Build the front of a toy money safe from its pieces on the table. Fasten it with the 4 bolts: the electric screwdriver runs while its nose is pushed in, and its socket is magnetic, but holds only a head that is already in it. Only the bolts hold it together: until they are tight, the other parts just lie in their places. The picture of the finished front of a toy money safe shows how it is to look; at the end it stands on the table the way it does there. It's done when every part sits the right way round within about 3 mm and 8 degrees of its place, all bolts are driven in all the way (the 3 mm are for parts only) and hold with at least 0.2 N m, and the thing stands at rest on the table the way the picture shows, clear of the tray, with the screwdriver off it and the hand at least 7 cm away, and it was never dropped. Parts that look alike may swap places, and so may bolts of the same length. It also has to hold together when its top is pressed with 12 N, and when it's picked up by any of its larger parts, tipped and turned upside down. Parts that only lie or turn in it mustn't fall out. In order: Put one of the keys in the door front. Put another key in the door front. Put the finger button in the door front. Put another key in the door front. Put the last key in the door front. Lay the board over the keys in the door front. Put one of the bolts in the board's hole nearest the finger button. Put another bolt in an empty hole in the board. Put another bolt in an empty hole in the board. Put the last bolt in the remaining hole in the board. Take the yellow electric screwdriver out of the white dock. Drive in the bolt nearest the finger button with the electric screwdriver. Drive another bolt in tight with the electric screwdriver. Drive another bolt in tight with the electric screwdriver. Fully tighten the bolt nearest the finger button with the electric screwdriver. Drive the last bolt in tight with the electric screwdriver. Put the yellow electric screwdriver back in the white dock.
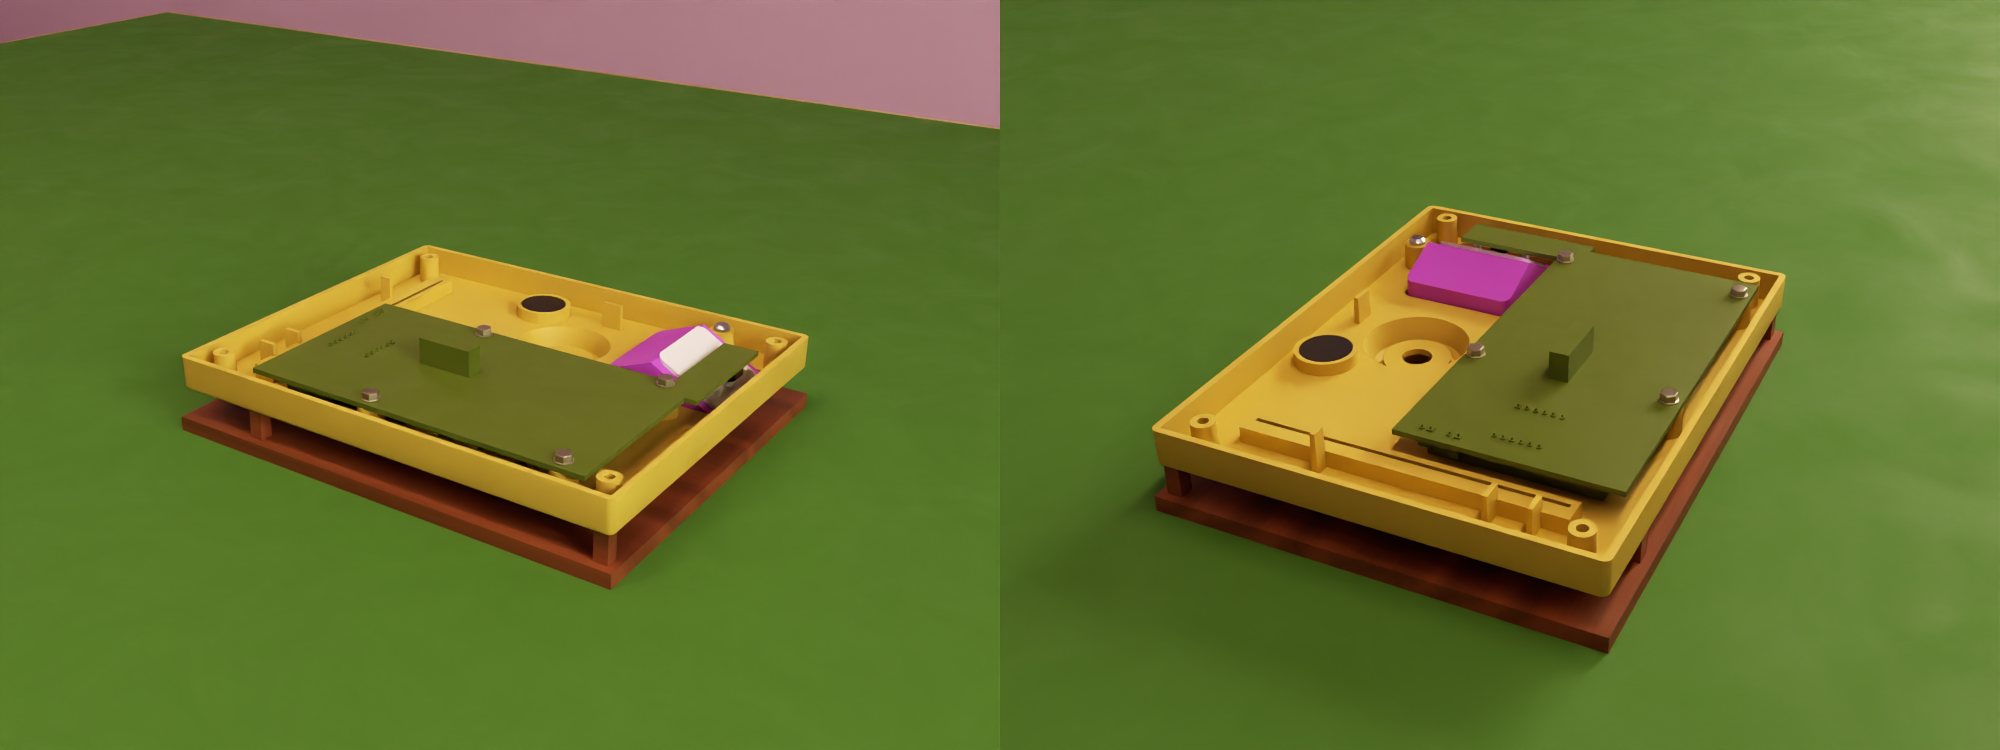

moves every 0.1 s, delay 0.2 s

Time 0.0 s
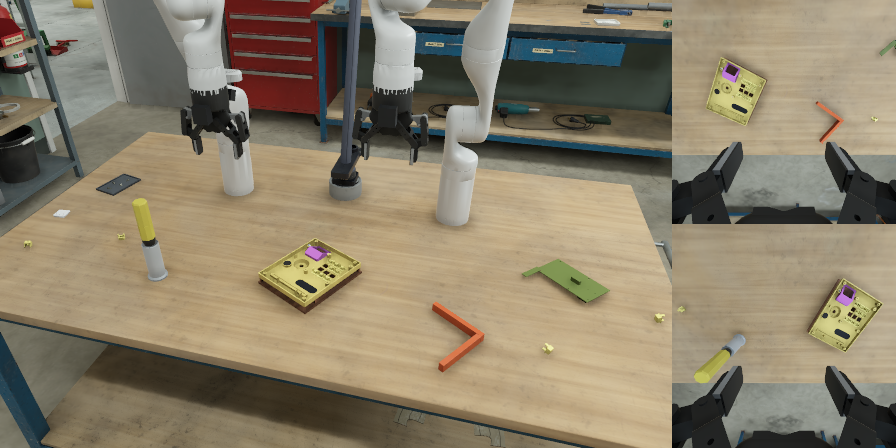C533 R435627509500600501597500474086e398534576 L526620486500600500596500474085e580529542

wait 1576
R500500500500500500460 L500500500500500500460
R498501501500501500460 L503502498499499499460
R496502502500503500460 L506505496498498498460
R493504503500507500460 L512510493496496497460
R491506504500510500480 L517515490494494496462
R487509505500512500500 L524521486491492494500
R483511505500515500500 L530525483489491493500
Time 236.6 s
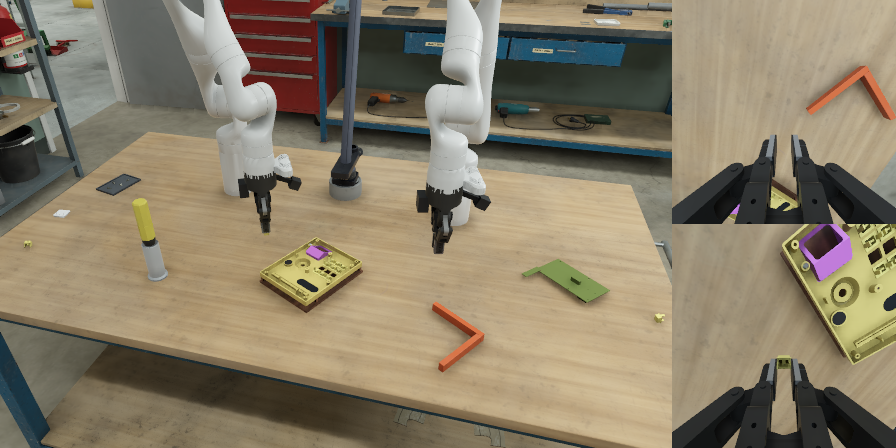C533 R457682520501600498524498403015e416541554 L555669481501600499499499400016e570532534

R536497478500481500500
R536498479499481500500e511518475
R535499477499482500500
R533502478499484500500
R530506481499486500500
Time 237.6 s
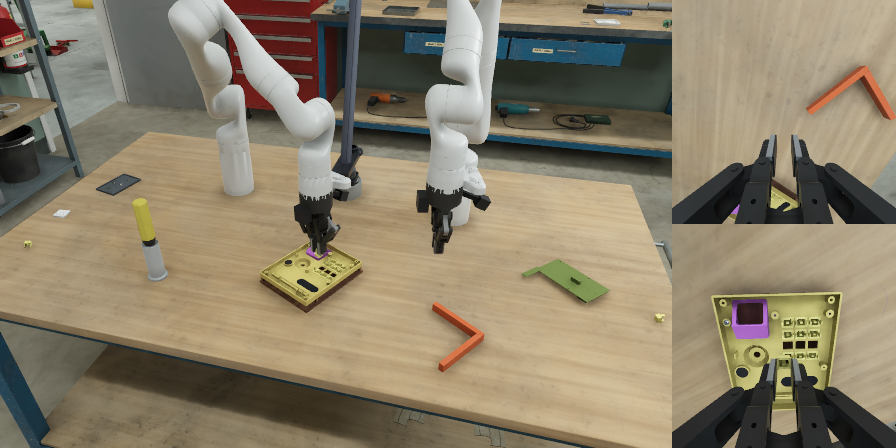C533 R489685500501600498573498431015e429559531 L555669481501600499499499400016e570532534

R500507500
R500503500
hold
hold
hold
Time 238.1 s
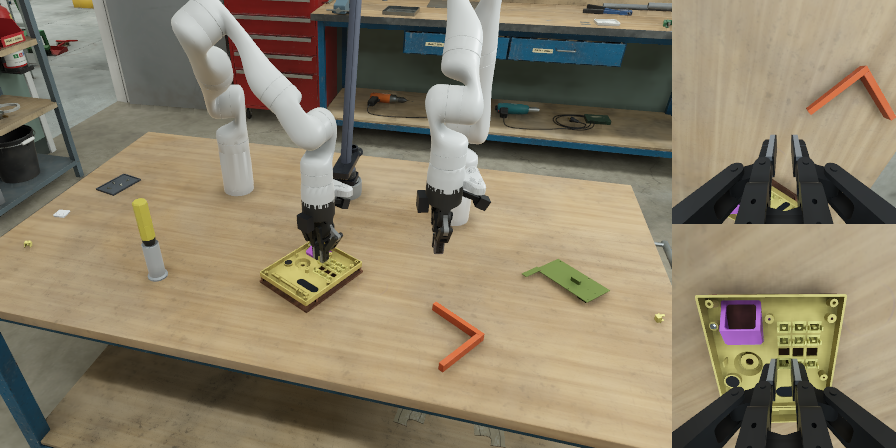C533 R490689500501600498573497432015e431562528 L555669481501600499499499400016e570532534

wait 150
R501500500
R501502500500499501500
R501505500
R501508500500500501500
R500508499
R500507500
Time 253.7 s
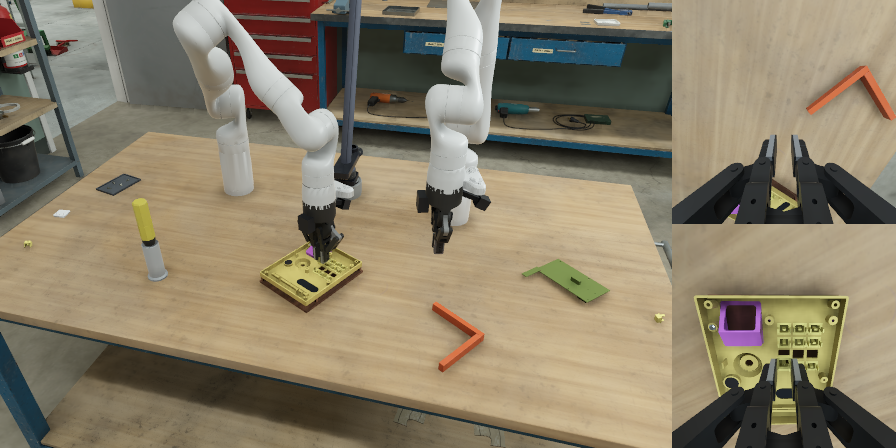C533 R490690500501600498574498433015e432563528 L555669481501600499499499400016e570532534

R500504500
R501502500
R500501500
hold
hold
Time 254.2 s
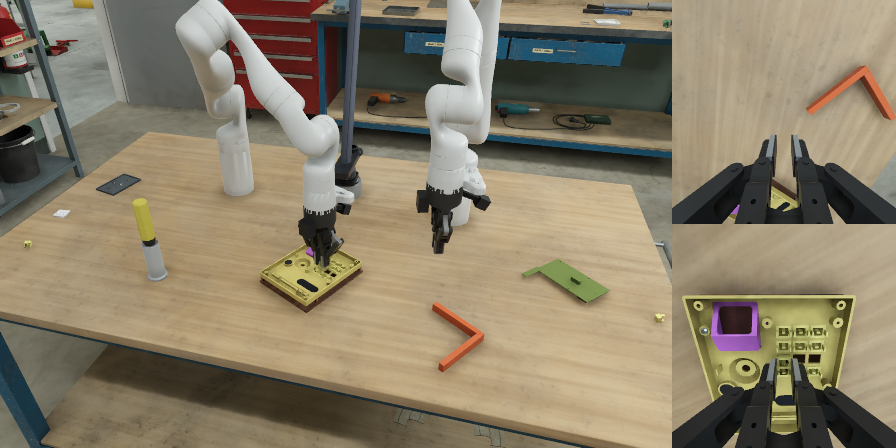C533 R490693500500600498574498432015e433564526 L555669481501600499499499400016e570532534

hold
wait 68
R500502500
R501503500
R500503500
R500502500500500500514
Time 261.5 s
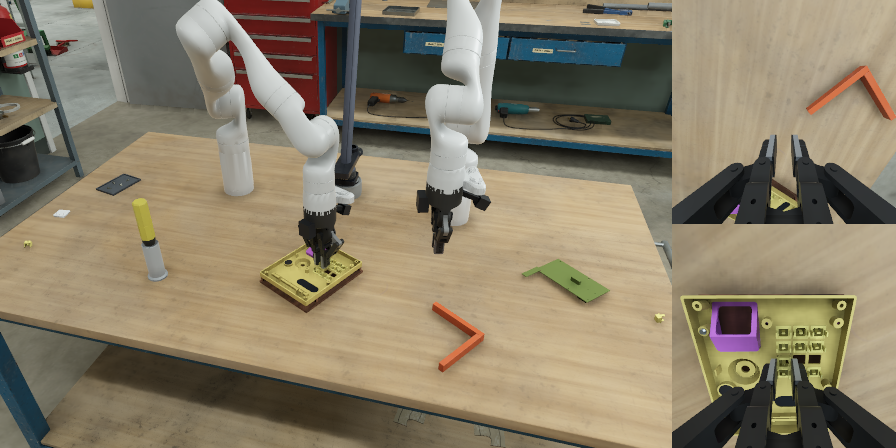C533 R490693500500600498574498432015e433564526 L555669481501600499499499400016e570532534

R500502500500500500508
hold
hold
hold
hold
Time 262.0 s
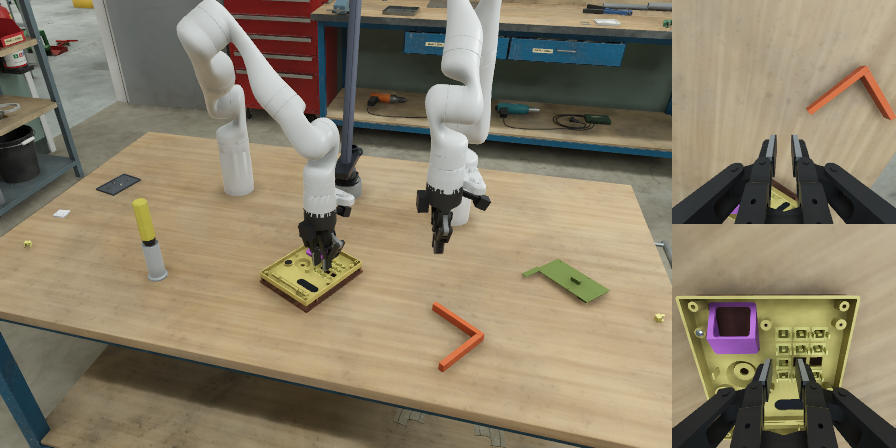C533 R490694500500600498574498432027e434565526 L555669481501600499499499400016e570532534

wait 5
Re505496504
hold
hold
hold
hold
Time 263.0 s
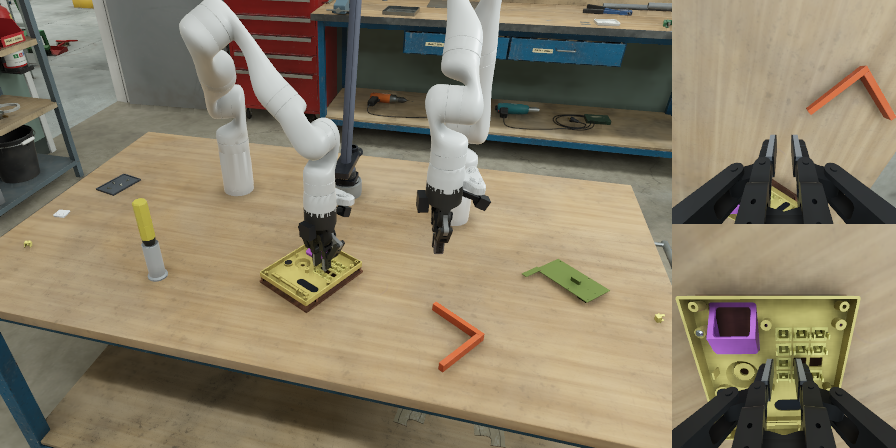C533 R490694500500600498574498432023e435564527 L555669481501600499499499400016e570532534

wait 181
R500499500
R500496500
R499492500
R497487500500501500500
R493484502500502500500
R487483505500504500500
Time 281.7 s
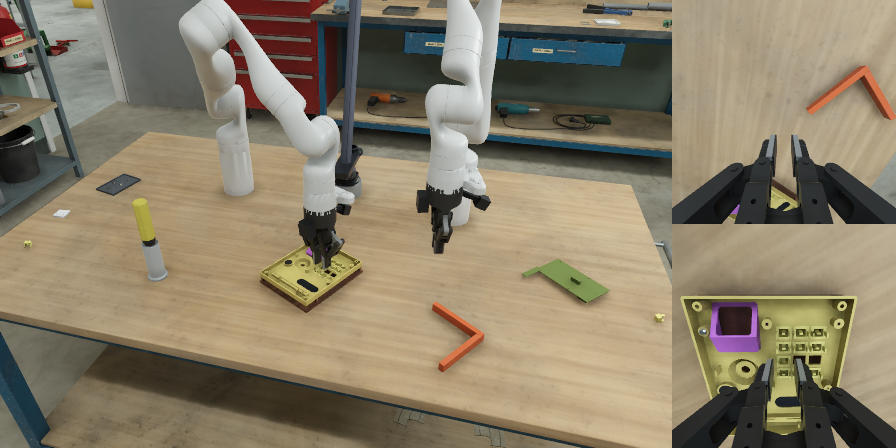C533 R490693500500600498574498432023e434563528 L555669481501600499499499400016e570532534

R480485508500507500500
R470488510500511500500
R462490513501515499510
R455496516501517499500
R453500518500518500500
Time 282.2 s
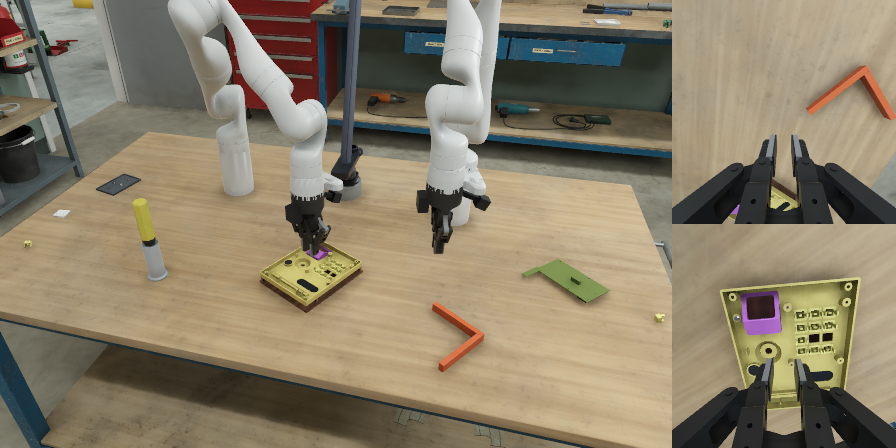C533 R481685503500600497566498425023e428555535 L555669481501600499499499400016e570532534

R452501520500518500500
R452499519501518499500
R451499518501518499500
R451500517500519500500
R451499517500519500500
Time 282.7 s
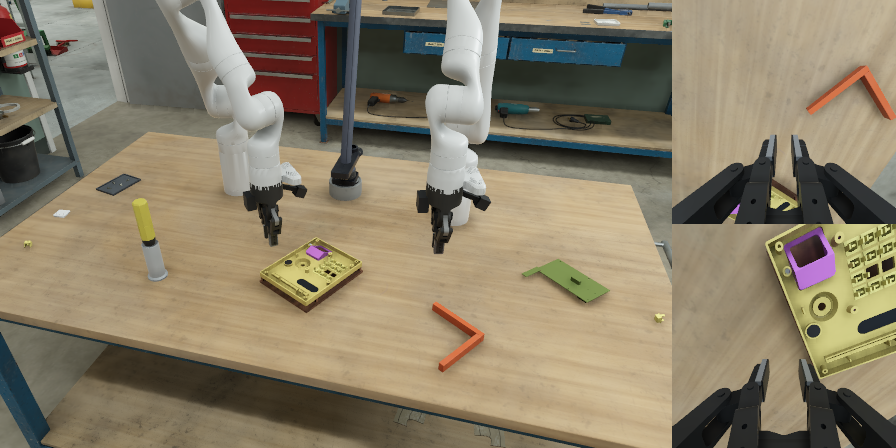C533 R457684512500600498538498408033e415545547 L555669481501600499499499400016e570532534

R453497516501518500500
R452499515501518500500
R452502515500518500500
R451502517500519500500
R451500517500519500500
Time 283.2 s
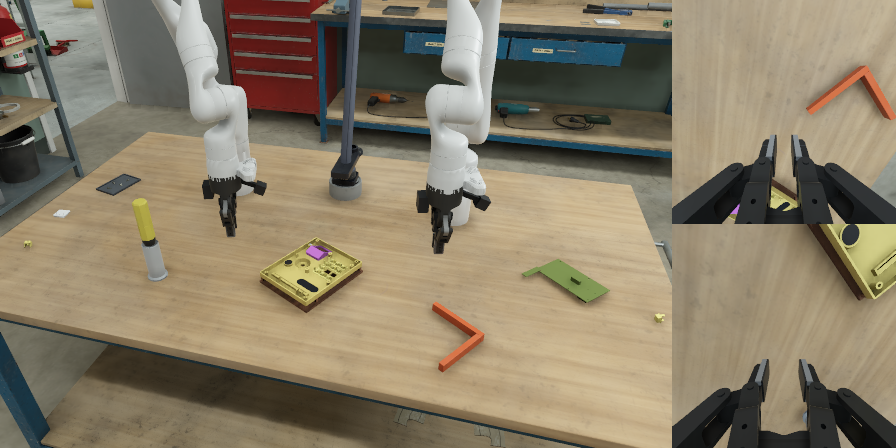C533 R431683521500600498504498400033e405539561 L555669481501600499499499400016e570532534

R451500518501518500500
R450500517500518500500
R452500517500518500500
R454501516500519500500
R455502516501519500500
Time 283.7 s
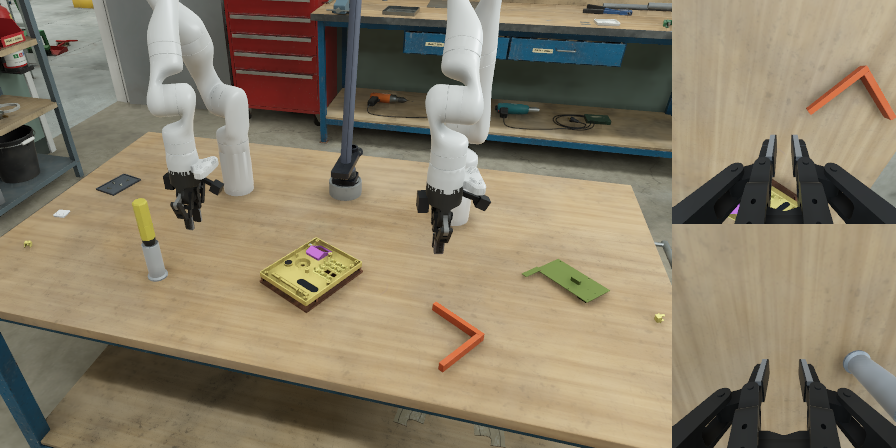C533 R405683530500600498470498405033e396536572 L555669481501600499499499400016e570532534

R454501517501518500500
R453501518500518500500
R451501519500519500500
R451501520500519500500
R452500520500518500500
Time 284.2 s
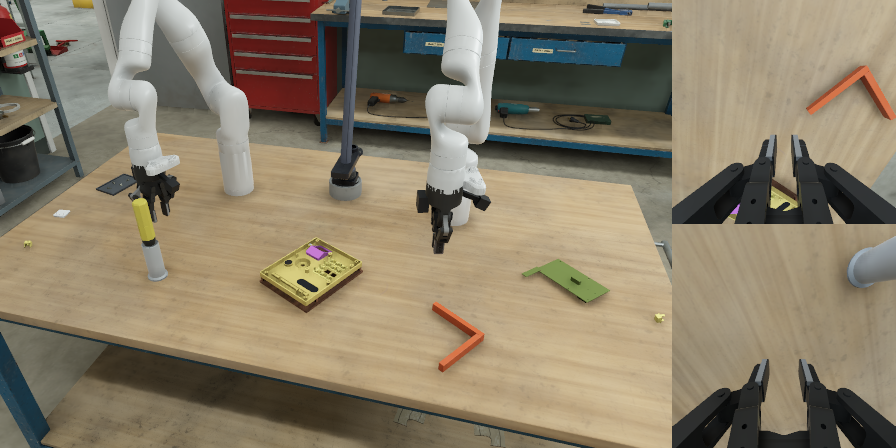C533 R381684539500600499440499420033e388536580 L555669481501600499499499400016e570532534

R453500520500518500500
R453499519501518500500
R453499519501519500500
R454498519500519501500
R453498519500518501500
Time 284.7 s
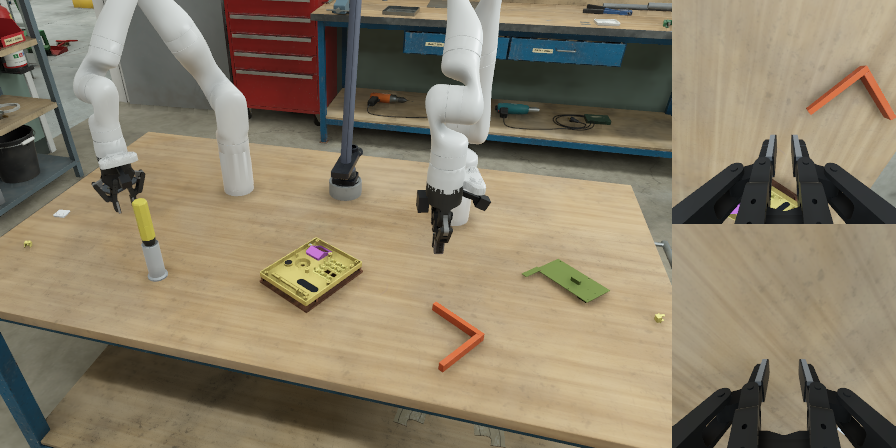C533 R355684549500600499416500446033e379538587 L555669481501600499499499400016e570532534

R451498517500518500500
R449500517501519500500
R449503516501518500500
R450506515500518500500
R452508515500518500500
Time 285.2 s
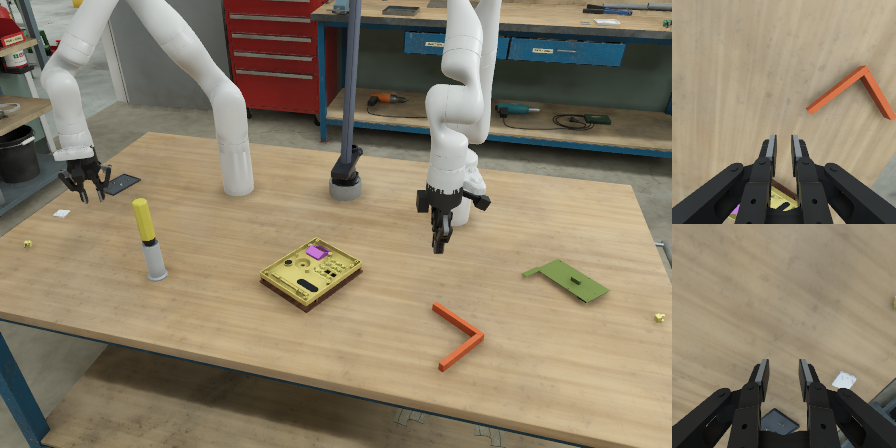C533 R329683559500600499403500478033e369543591 L555669481501600499499499400016e570532534

R457512515500516501500
R462515514500514501500
R471517512500511500500
R480515508500508500500
R489512504500505501500
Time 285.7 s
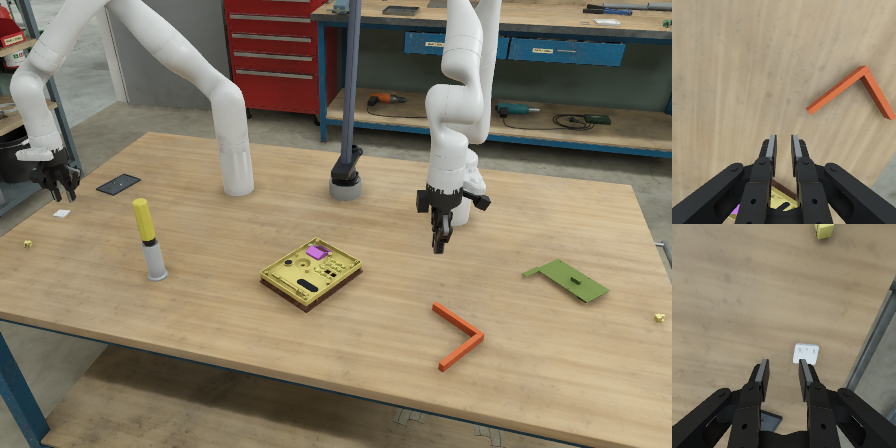C533 R307687566500600500400500506033e355552591 L555669481501600499499499400016e570532534

R494509502
hold
hold
hold
R500500500
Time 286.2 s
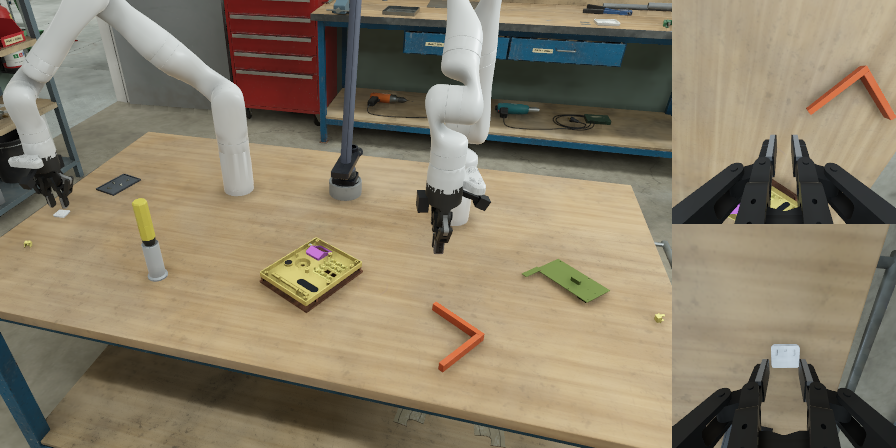C533 R298694569500600500401500517033e349558591 L555669481501600499499499400016e570532534

hold
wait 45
R500501500
R499503500
R499507500
R499511500
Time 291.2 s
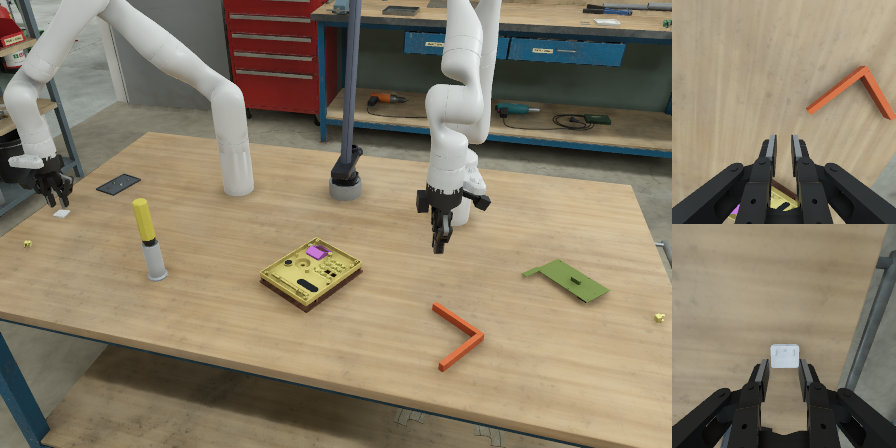C533 R298694569499600500401499517033e350557591 L555669481501600499499499400016e570532534

R499512500
R500509500
R500505500501500501467
hold
R501500500500500500500
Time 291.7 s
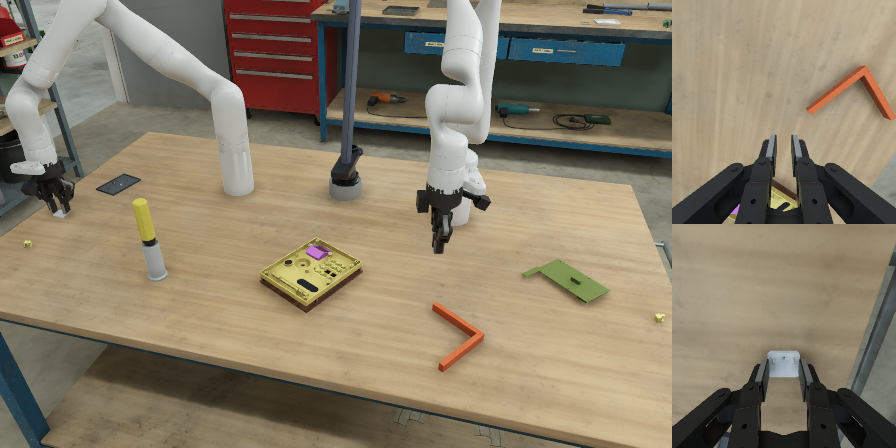C533 R298699569499600500401500517033e347560590 L555669481501600499499499400016e570532534

hold
R500500500
hold
hold
hold
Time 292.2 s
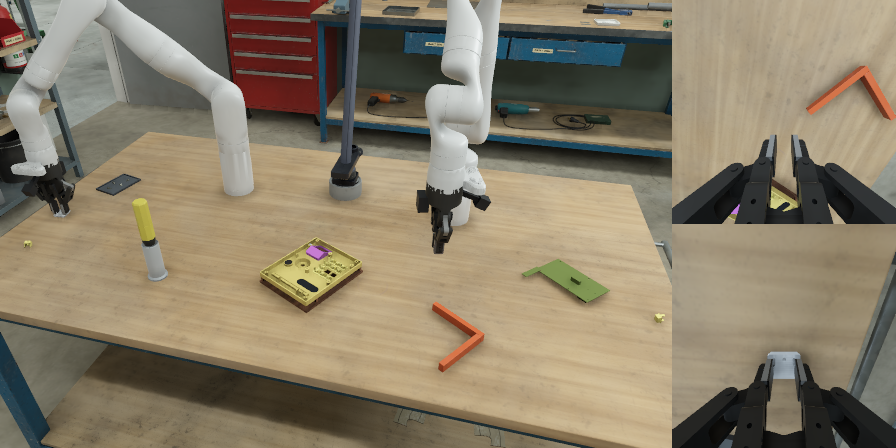C533 R298699569499600500401499517024e347560590 L555669481501600499499499400016e570532534

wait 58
R500497500
R500494500
R502488498500499500500
R506485495500497500500
R512480491499494501500
R520478489499492501500
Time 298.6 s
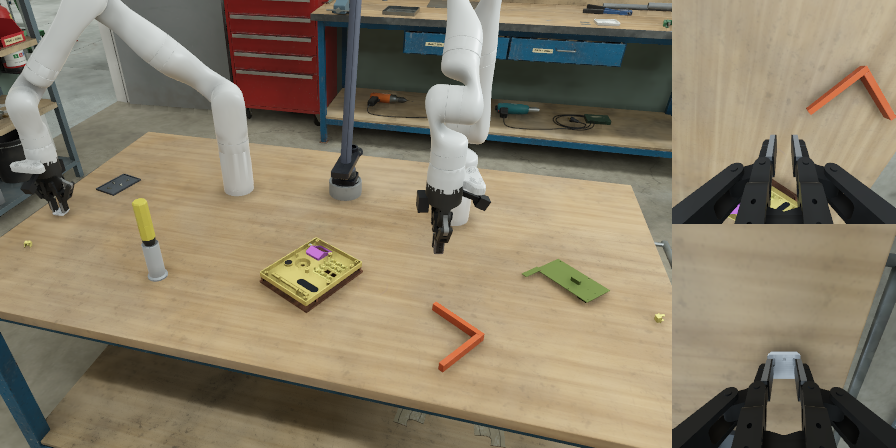C533 R298697569499600500401499516024e348559590 L555669481501600499499499400016e570532534

R528478485498489502500
R535483481498485502500
R540487479498483503500
R544490477498482503500
R547493476498482503500
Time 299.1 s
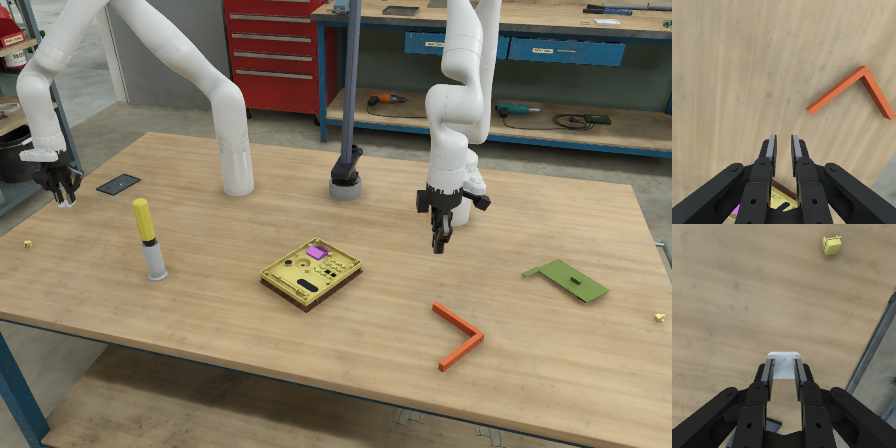C533 R311686562496600497400496498024e360549591 L555669481501600499499499400016e570532534

R547496477498482503500
R546498479498482503500
R545500479498481503500
R545501479498482504500
R546500479499482504500
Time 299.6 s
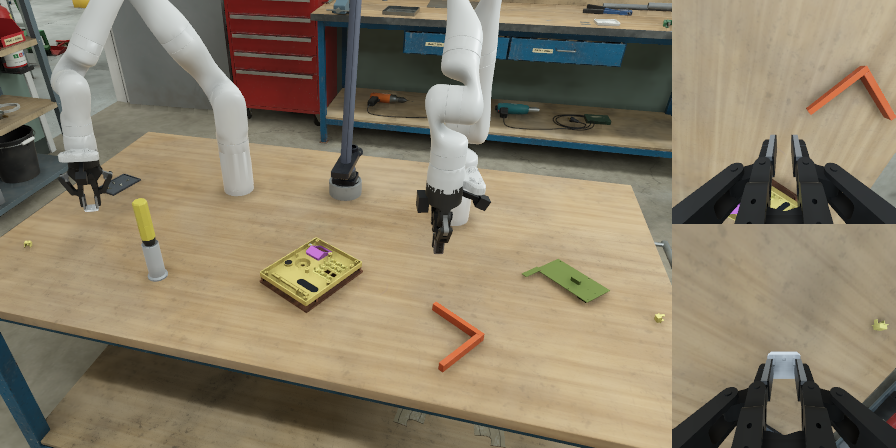C533 R335683550492599492407489466024e374540590 L555669481501600499499499400016e570532534

R547499481499482504500
R547500482499482505500
R547501483499482505500
R546501484499482505500
R543499485499484505500
